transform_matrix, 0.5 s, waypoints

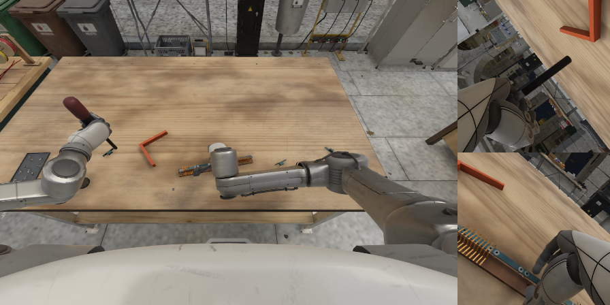R 479 54 21, 0 0 -100, 98 22 0, 11, tips 17 32 122, 18 70 123, 7 47 80, -11 43 71. L 520 458 235, 70 71 -10, -70 71 11, 0, tips 23 -66 114, 22 -45 69, 6 -42 69, -10 -39 65. Base. Head 0 58. Camera 123 3 684, 53 0 -85, 0 -100 0
right matrix: -0.215 0.977 -0.002 0.479 0.977 0.215 -0.001 0.054 0.000 -0.003 -1.000 0.021; gripper: 0.011; thumb: 0.017 0.032 0.122; index: 0.018 0.070 0.123; middle: 0.007 0.047 0.080; ring: -0.011 0.043 0.071
left matrix: -0.152 -0.697 0.701 0.520 0.006 0.708 0.706 0.458 -0.988 0.112 -0.104 0.235; gripper: 0.000; thumb: 0.023 -0.066 0.114; index: 0.022 -0.045 0.069; middle: 0.006 -0.042 0.069; ring: -0.010 -0.039 0.065
base: 0.000 0.000 0.000
head: 0.000 1.013

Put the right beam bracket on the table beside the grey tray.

right matrix: -0.215 0.977 -0.002 0.479 0.977 0.215 0.000 0.053 0.000 -0.002 -1.000 0.020; gripper: 0.000; thumb: 0.018 0.040 0.122; index: 0.019 0.062 0.124
left matrix: -0.156 -0.696 0.700 0.520 0.001 0.709 0.705 0.458 -0.988 0.111 -0.110 0.236; thumb: 0.024 -0.070 0.112; index: 0.022 -0.050 0.063; middle: 0.006 -0.051 0.065; ring: -0.011 -0.046 0.057
